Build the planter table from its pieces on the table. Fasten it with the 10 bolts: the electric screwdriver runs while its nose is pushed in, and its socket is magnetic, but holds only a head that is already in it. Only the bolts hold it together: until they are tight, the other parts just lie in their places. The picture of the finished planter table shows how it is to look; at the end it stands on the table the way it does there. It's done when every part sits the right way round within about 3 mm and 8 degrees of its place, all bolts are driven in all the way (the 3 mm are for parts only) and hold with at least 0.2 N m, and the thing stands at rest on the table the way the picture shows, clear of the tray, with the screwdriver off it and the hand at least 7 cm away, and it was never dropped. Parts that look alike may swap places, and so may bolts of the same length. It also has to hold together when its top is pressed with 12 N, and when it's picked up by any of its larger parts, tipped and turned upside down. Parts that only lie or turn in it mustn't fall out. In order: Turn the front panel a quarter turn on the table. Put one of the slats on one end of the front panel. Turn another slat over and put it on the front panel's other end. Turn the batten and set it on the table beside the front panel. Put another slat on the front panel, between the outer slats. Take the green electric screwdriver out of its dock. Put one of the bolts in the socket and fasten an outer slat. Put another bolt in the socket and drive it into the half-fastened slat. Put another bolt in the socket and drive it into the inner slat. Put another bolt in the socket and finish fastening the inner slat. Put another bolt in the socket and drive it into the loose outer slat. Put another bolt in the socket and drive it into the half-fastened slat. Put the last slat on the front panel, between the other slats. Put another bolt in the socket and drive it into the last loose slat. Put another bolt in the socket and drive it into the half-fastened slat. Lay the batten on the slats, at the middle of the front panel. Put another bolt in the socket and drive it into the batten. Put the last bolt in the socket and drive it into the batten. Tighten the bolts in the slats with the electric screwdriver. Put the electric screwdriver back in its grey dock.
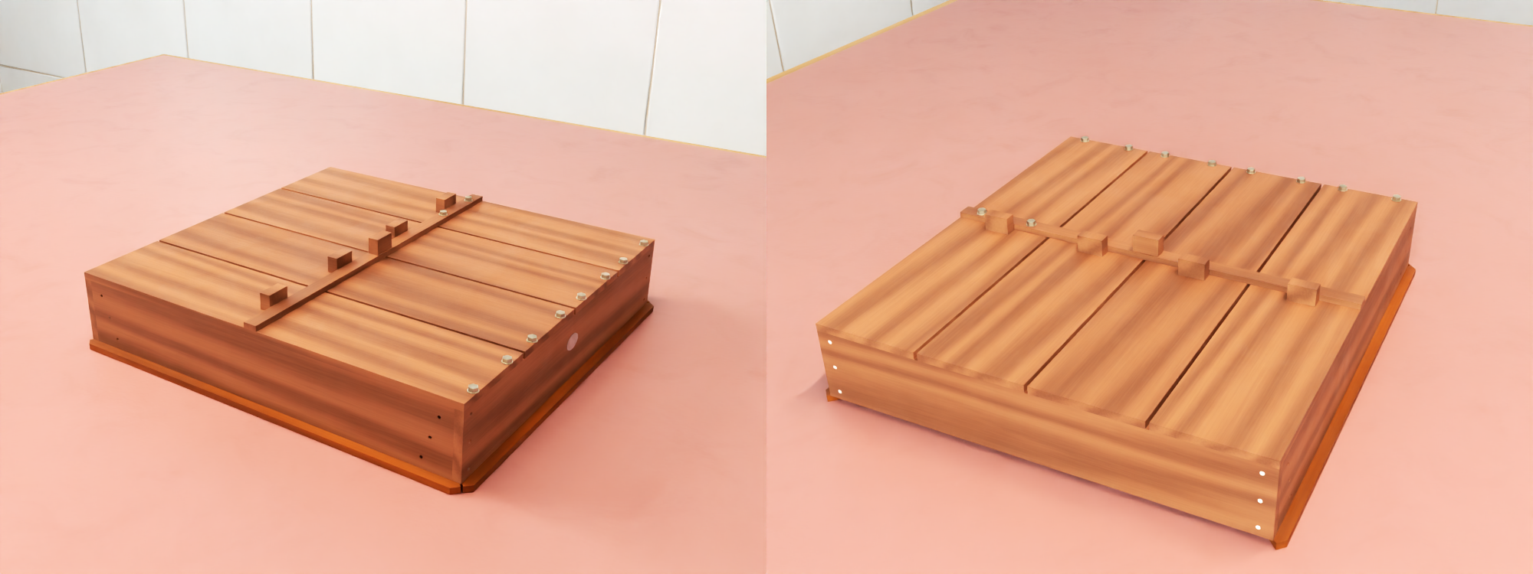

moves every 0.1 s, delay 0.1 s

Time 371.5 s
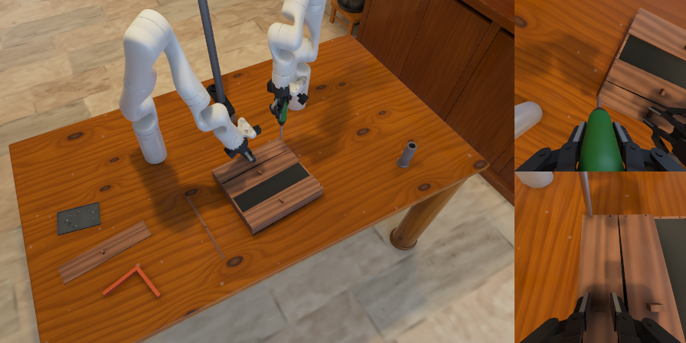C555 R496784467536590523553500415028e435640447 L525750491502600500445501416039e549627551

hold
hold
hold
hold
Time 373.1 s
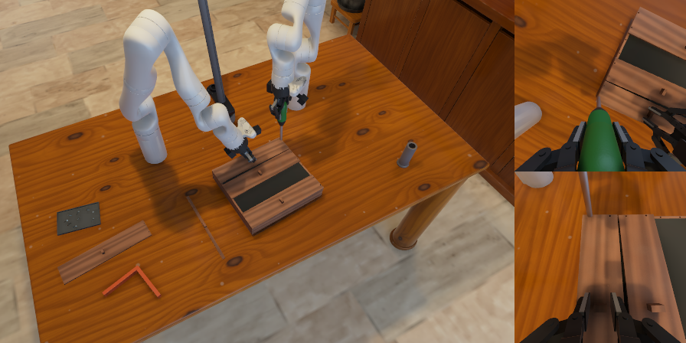C555 R496784467536590523553500415028e435640447 L524751491502600500445502416039e549627551

L502506502
L502503502
L502500502
L501499502
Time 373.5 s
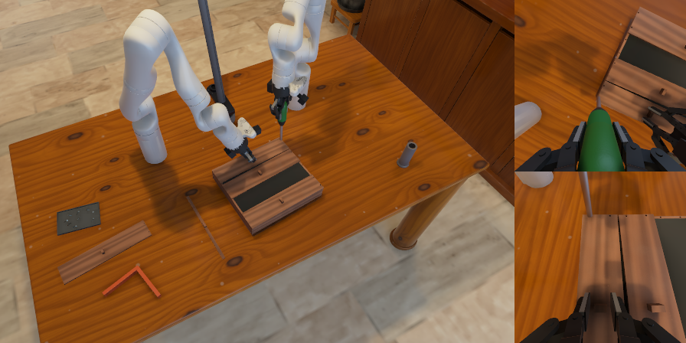C555 R496784467536590523553500415028e435640447 L525751491502600500445501416039e549627551

L501499501
L501499501
hold
hold
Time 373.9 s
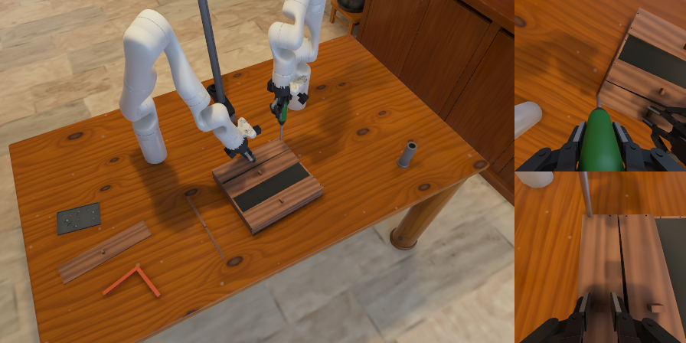C555 R496784467536590523553500415028e435640447 L525750491502600500445501416039e549627552

hold
hold
hold
hold
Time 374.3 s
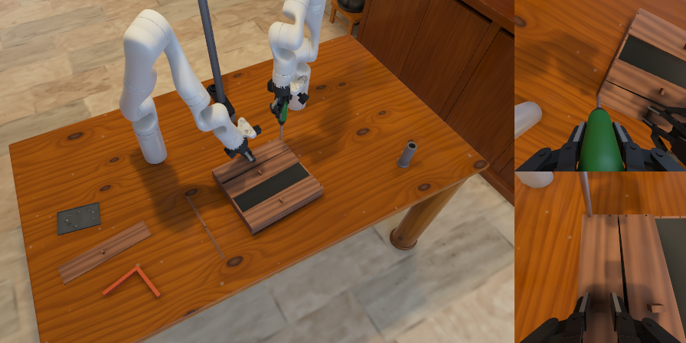C555 R496784467536590523553500415028e435640447 L525750491501600500445501416039e549627552

hold
hold
hold
hold
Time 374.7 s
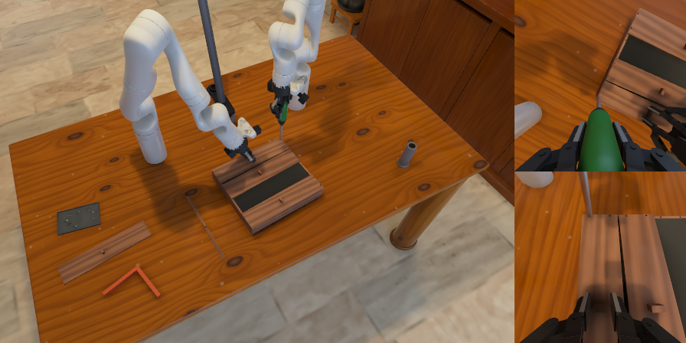C555 R496784467536590523553500415028e435640447 L525750491501600500445501416039e549627552

hold
hold
hold
hold
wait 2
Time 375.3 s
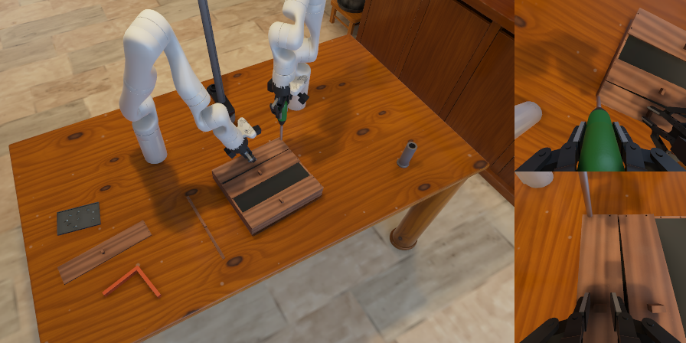C555 R496784467536590523553500415028e435640447 L525750491501600500445501416039e549627552

hold
hold
hold
hold
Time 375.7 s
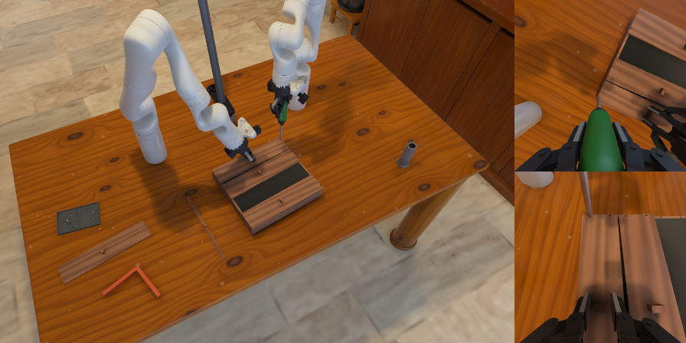C555 R496784467536590523553500415028e435640447 L525750491501600500445500416039e549627552

hold
hold
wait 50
L501504501
L501508501
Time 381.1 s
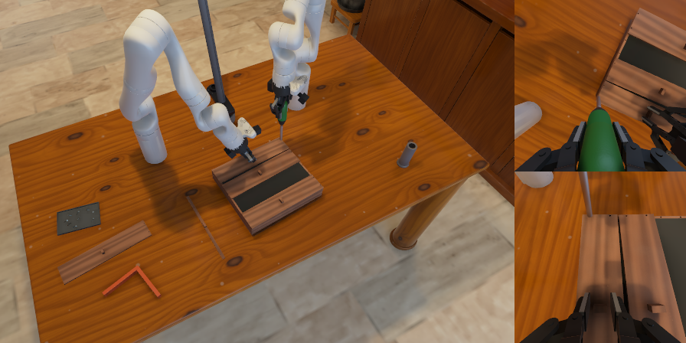C555 R496784467536590523553500415028e435640447 L525750491501600500445500416039e549627552

L501506502
L501499502
L501497502
L501497501
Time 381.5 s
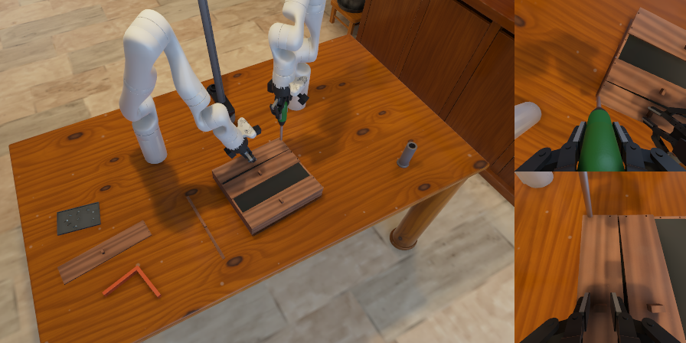C555 R496784467536590523553500415028e435640447 L525750491501600499445500416039e549627552

hold
hold
L500498500
hold
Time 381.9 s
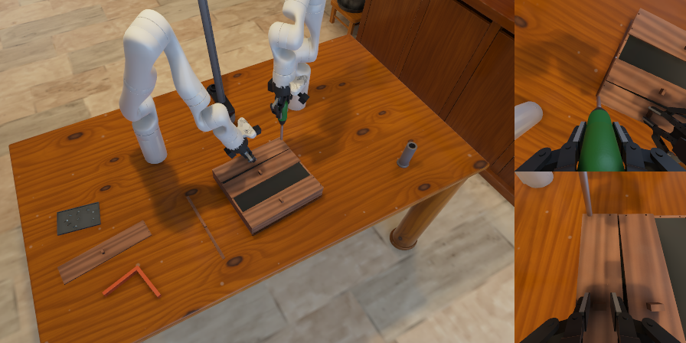C555 R496784467536590523553500415028e435640447 L525750492502600500445501416039e549627552

hold
hold
hold
hold
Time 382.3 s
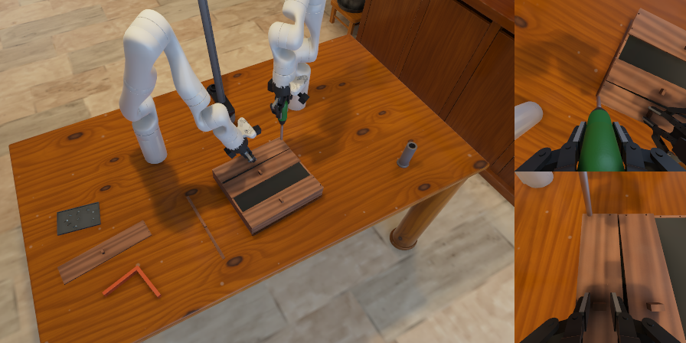C555 R496784467536590523553500415028e435640447 L525750491502600500445501416039e549627552

hold
hold
hold
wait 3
L500502501
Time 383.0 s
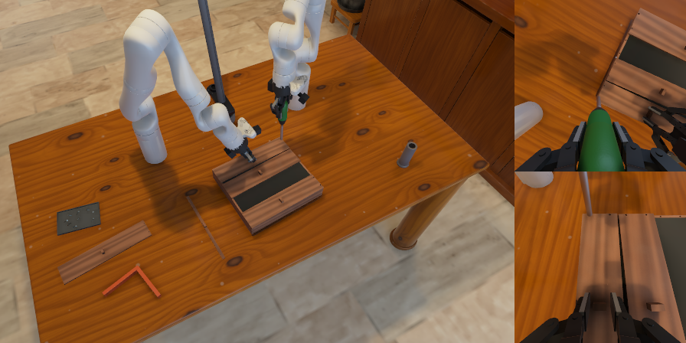C555 R496784467536590523553500415028e435640447 L525750491502600500445501416039e549627552

L499508501
hold
L500500502
L501497502
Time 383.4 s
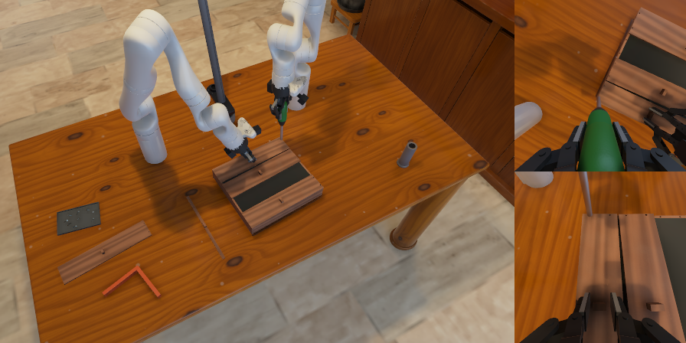C555 R496784467536590523553500415028e435640447 L525751491503600500445502416039e549627551

L501497501
hold
L500498500
hold
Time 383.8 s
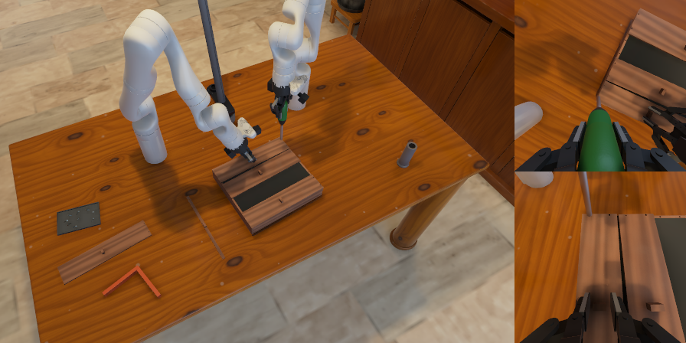C555 R496784467536590523553500415028e435640447 L525750492502600500445501416039e549627552

hold
hold
hold
hold
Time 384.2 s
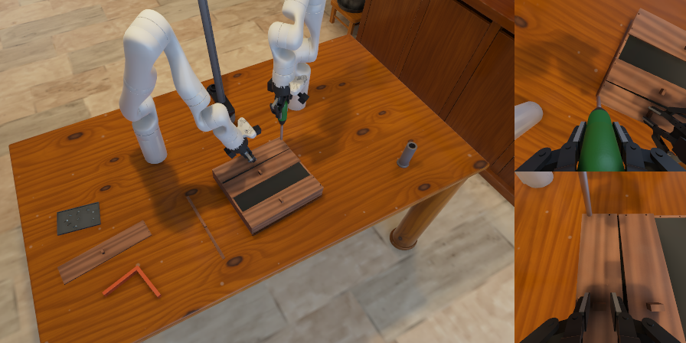C555 R496784467536590523553500415028e435640447 L525750492502600500445501416039e549627552

hold
hold
hold
L500499501
L500504501
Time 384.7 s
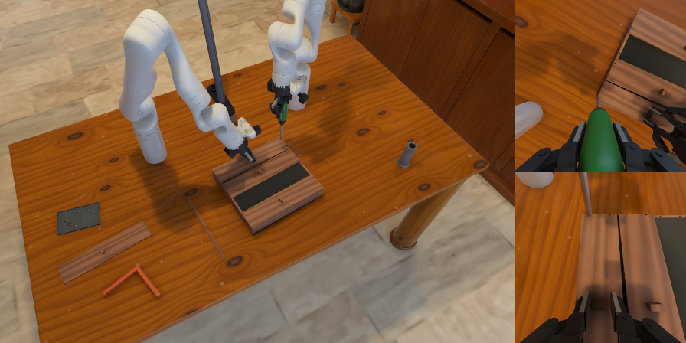C555 R496784467536590523553500415028e435640447 L525750492502600500445501416039e549627552

L500508501
L500505501
L500498501
L500497501
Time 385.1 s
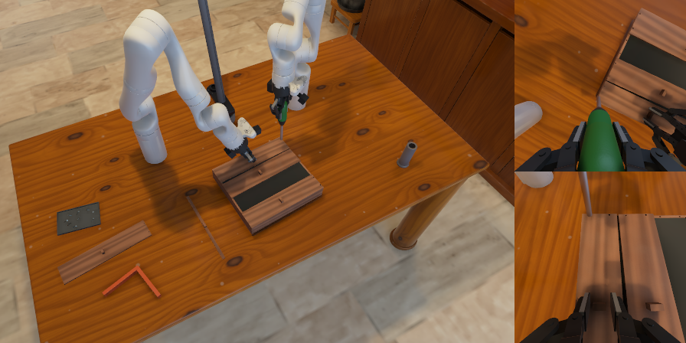C555 R496784467536590523553500415028e435640447 L525750492502600500446501416039e549627551

L500498500
hold
hold
hold
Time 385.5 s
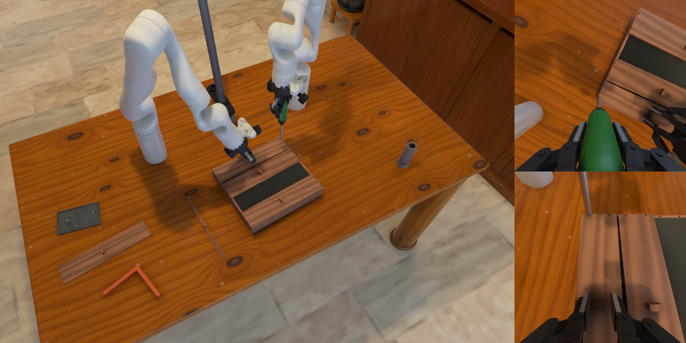C555 R496784467536590523553500415028e435640447 L525750492502600500445501416039e549627552

hold
hold
hold
hold
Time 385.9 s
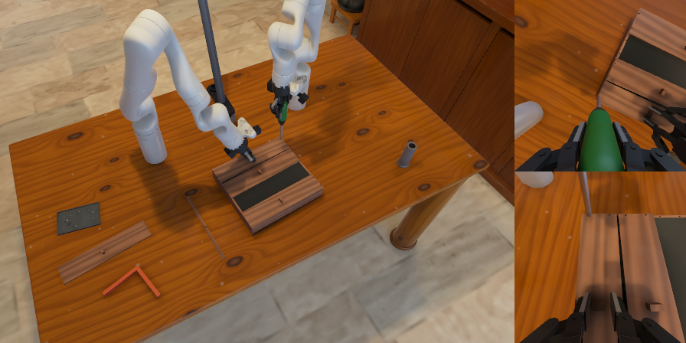C555 R496784467536590523553500415028e435640447 L525750492502600500445501416039e549627552

hold
hold
hold
L500502500
L500507500
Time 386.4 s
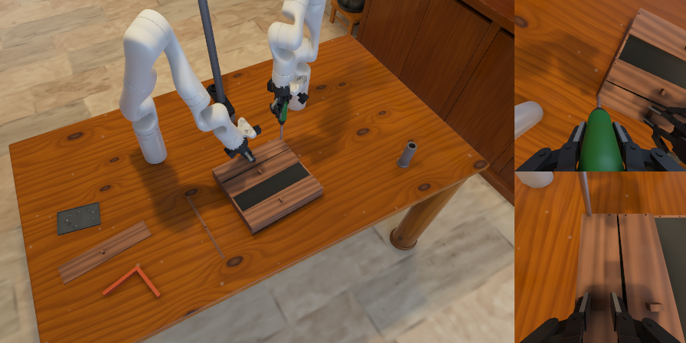C555 R496784467536590523553500415028e435640447 L525750492502600500445501416039e549627552

L499507500
L499501500
L500497500
L501497500
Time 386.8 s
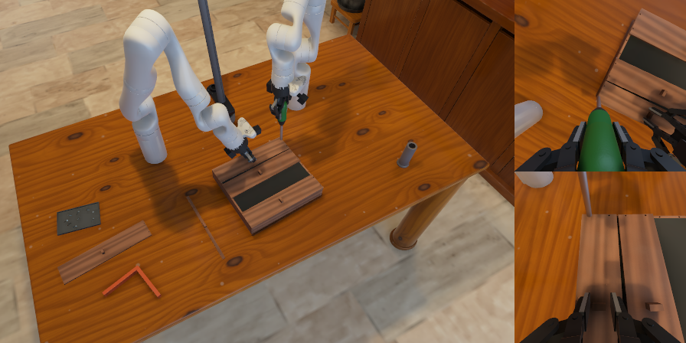C555 R496784467536590523553500415028e435640447 L524750491503600501446502416039e549627551

L501497500
L500497500
hold
hold
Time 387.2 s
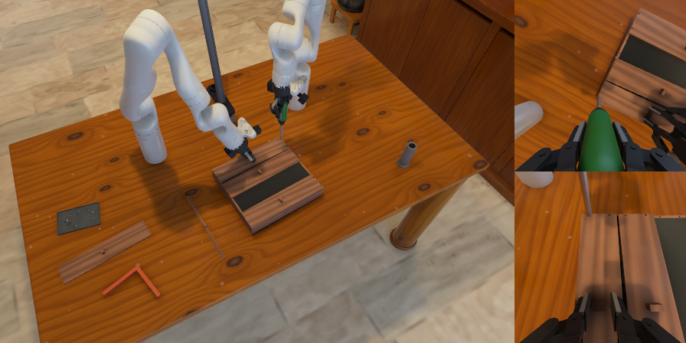C555 R496784467536590523553500415028e435640447 L525750491502600501445502416039e549627552

hold
hold
hold
hold
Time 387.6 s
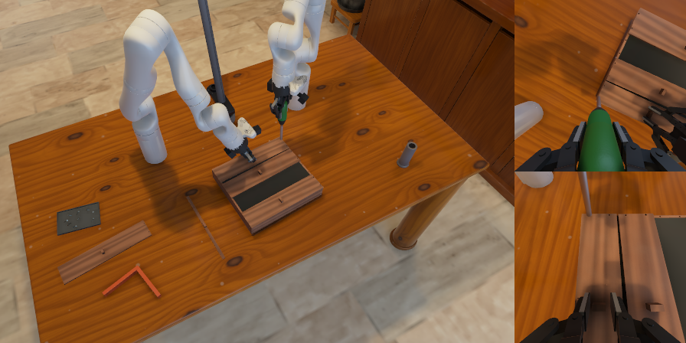C555 R496784467536590523553500415028e435640447 L525750491502600501445502416039e549627552

hold
hold
L500499500
L500504500
L500508499
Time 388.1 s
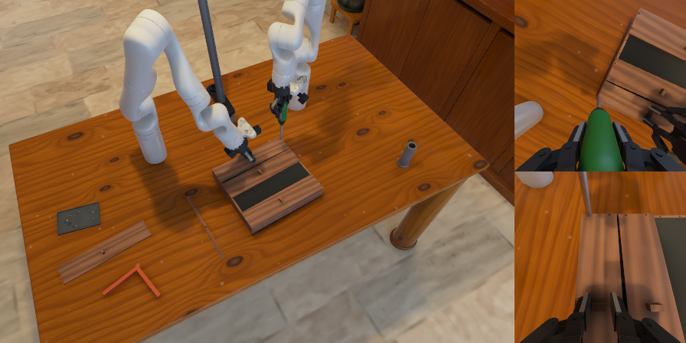C555 R496784467536590523553500415028e435640447 L525750491502600501445502416039e549627552

L500505500
L501499500
L501497501
L501498501
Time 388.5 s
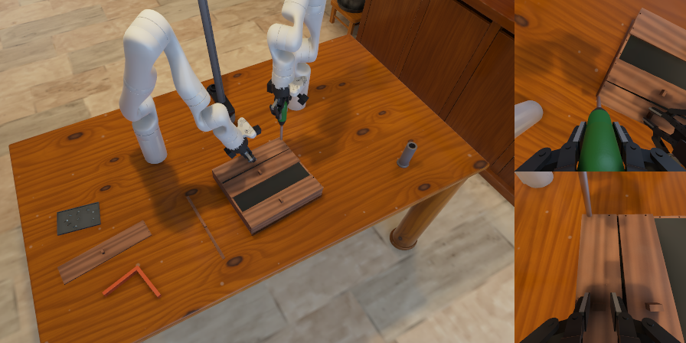C555 R496784467536590523553500415028e435640447 L525750491502600501446502416039e549627551

L500497500
L500498500
L500498500
hold
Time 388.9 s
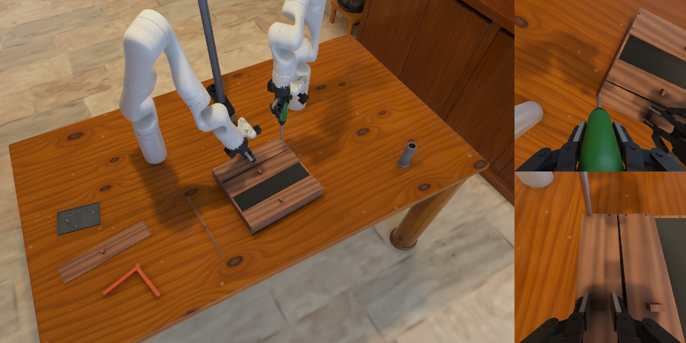C555 R496784467536590523553500415028e435640447 L525750491502600501445502416039e549627552

hold
hold
hold
hold
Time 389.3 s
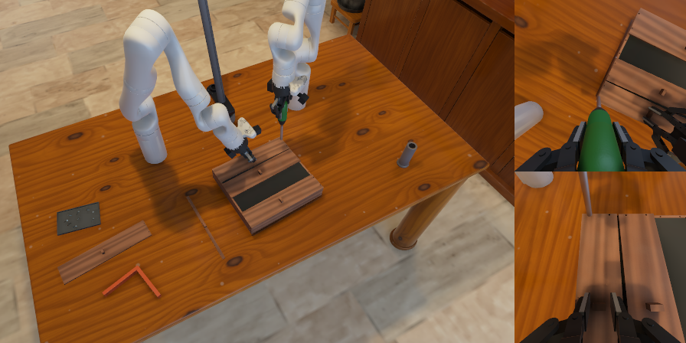C555 R496784467536590523553500415028e435640447 L525750491502600501445502416039e549627552

hold
hold
L500501500
L500506500
L500508500
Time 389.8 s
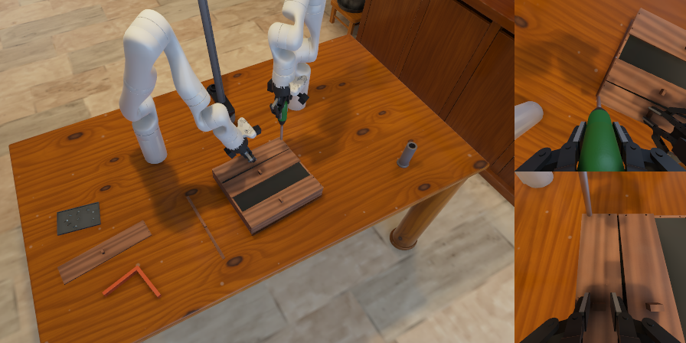C555 R496784467536590523553500415028e435640447 L525750491502600501445502416039e549627551

L500503501
L500498501
L500497501
L500497500
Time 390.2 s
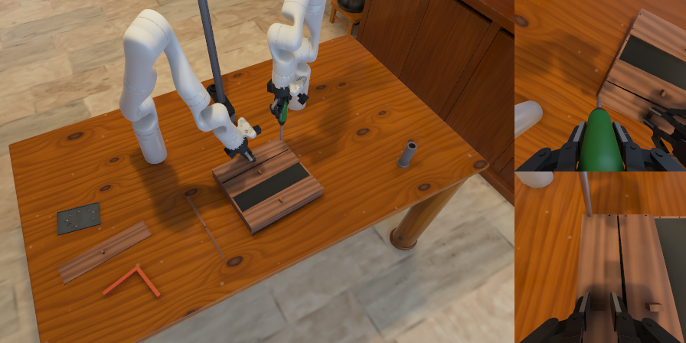C555 R496784467536590523553500415028e435640447 L525750491503600501446502416039e549627551

hold
L500498500
hold
hold
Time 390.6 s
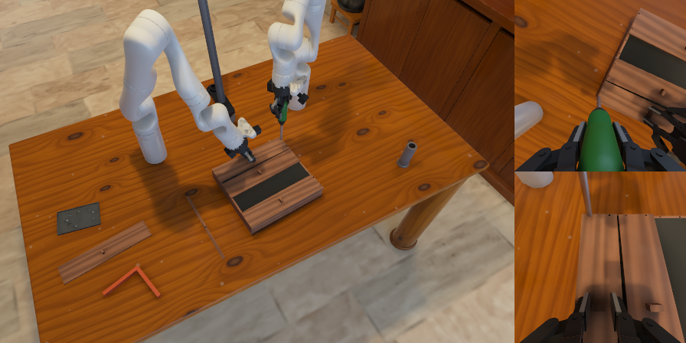C555 R496784467536590523553500415028e435640447 L525750491502600501445502416039e549627551

hold
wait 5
L500502500
L500508500
hold
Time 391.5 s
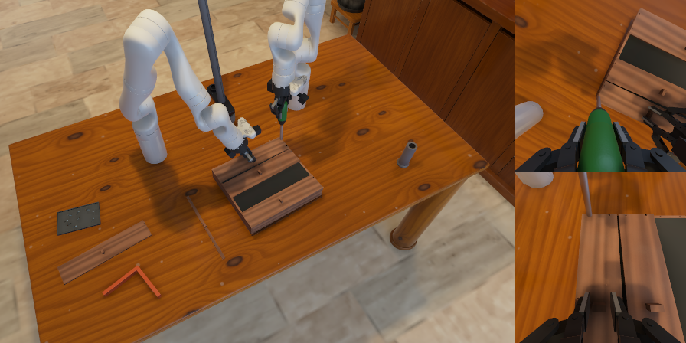C555 R496784467536590523553500415028e435640447 L525750491502600501445502416039e549627551

L501501501
L501498501
L501497501
L501497500
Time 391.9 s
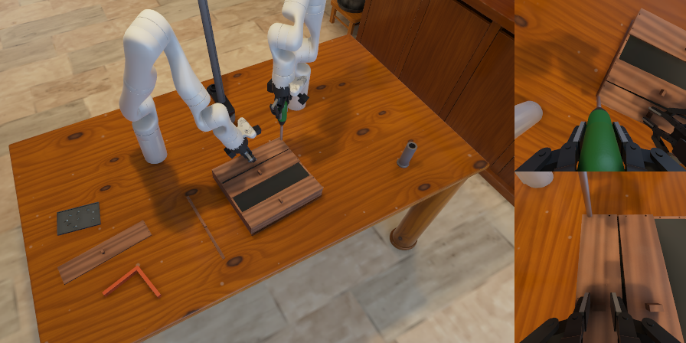C555 R496784467536590523553500415028e435640447 L525750491502600501445502416039e549627551

hold
L500498500501500499500
hold
hold
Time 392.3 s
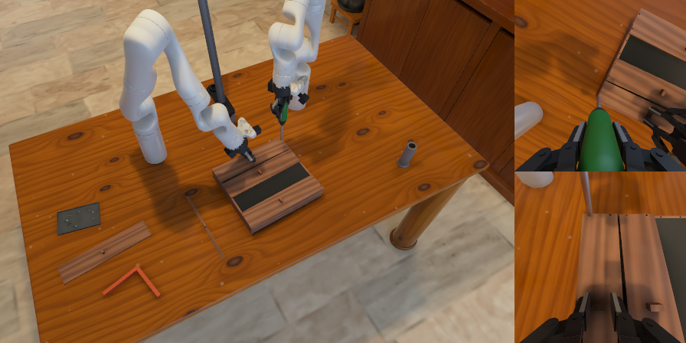C555 R496784467536590523553500415028e435640447 L525750491502600500445502416039e549627552

hold
hold
hold
hold
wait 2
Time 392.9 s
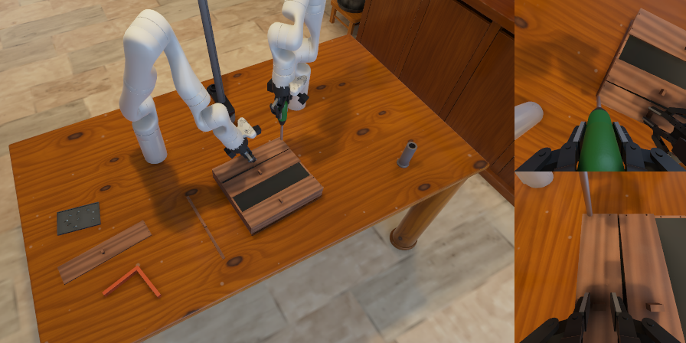C555 R496784467536590523553500415028e435640447 L525750491502600500445502416039e549627552

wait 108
R500500500500500500503 L500498500
R500500500500500500503 L500497500
R500500500500500500503 L500495500
R500500500500500500503 L500491500
R500500500500500500503 L500488500
R500500500500500500495 L500481499
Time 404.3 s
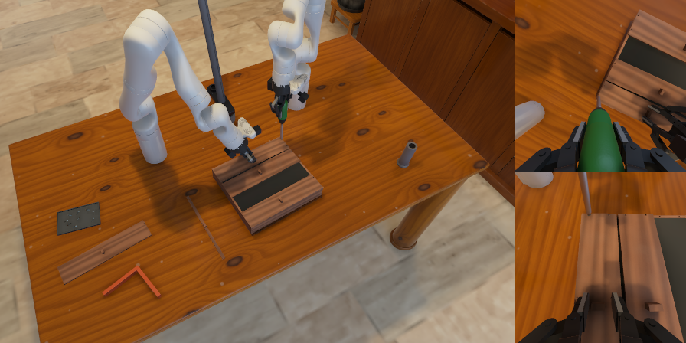C555 R496784467536590523553500415031e435640447 L525748491502600501445502416039e549627552

R500500500 L499474497
R500498500 L498471488
R500494500e499494515 L496473477500500500500
R500488501 L495480465500500501500
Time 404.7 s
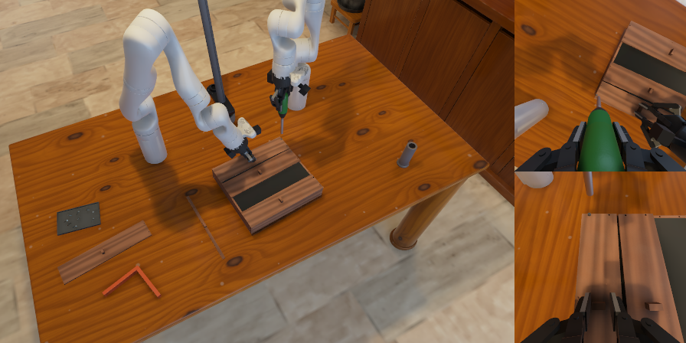C555 R496783467536590523553500415026e435640447 L524737488502600500445502416039e548626556

R501482501 L493487457
R499480500500501501500 L492490453500500501500
R497481498501504502503 L490489451499500501500
R492486495503511504503 L491490454
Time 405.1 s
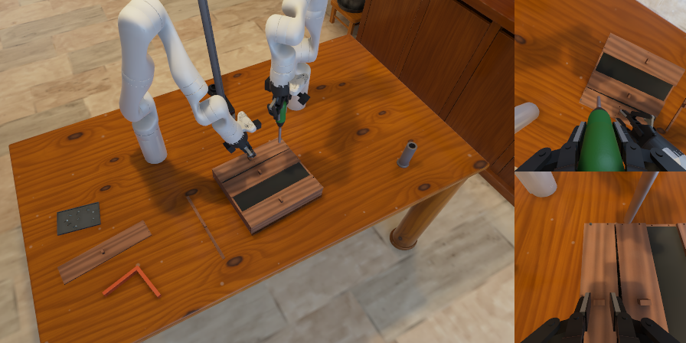C555 R496776467536591523552501414026e432635458 L521731469501600501445501416039e549628541

R488492491505517506503 L493492460499500501500
R485497488506522507494 L496495473
R484499487507524508500 L498497485
R483501487507525508500 L499498494
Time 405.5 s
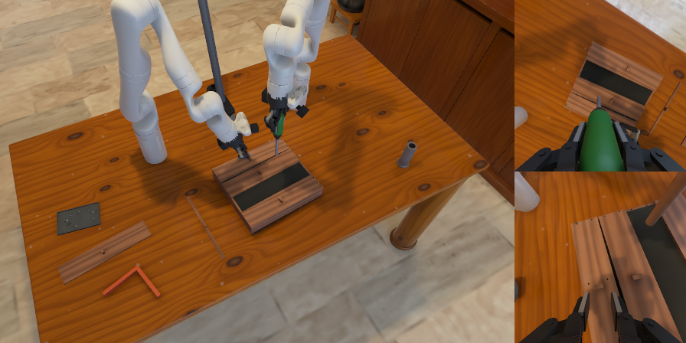C555 R490772463534592520526511404029e427632464 L518728455500600500445500416039e549631526

R484501485506526507504
R486501485506526507500 L500499500
R487501484506526507500 L500499500499500500500
R489503482506525507500
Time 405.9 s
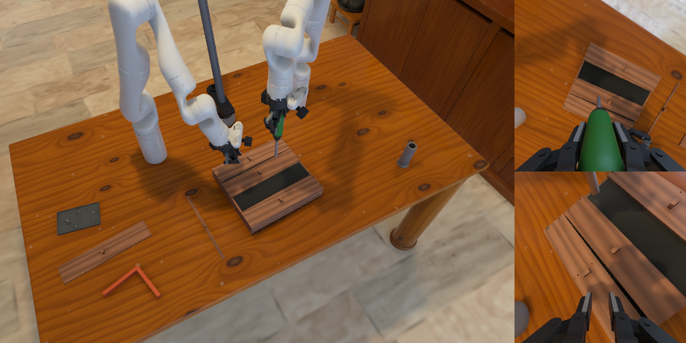C555 R484772457532593517486523404023e425631467 L518728454500600499445499416039e549632525

R491503480506525507500
R491503479506526507500
R491502478505527507503
R489502476505527506500
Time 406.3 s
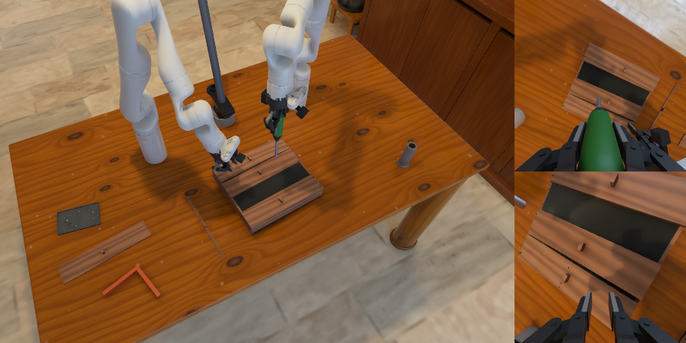C555 R479773448528595514447528420023e427631467 L518728454500600499445499416039e549632525

R487502475505528506497
R484502473505530506500
R483502472505531506493e510503499
R480502469505532506500
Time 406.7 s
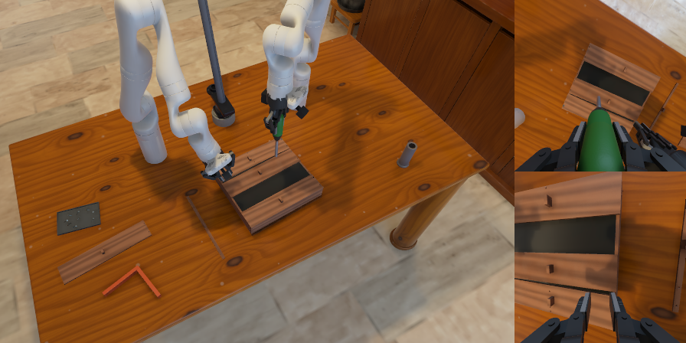C555 R473774437525596510416527453026e429632466 L518728454500600499445499416039e549631525

R477502468505533506500
R471502467505534506500
R467501467505534506500
R463501466504535505500
